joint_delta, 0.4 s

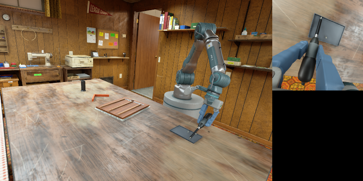R joints -52 25 114 -24 39 -111, 392 353 830, 24 -11 -96, 2 -99 12, 30. Torso joints 54. Base. Camera 1193 682 1213, -64 -71 -28, -75 66 7

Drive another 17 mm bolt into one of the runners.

R493492506496503510491
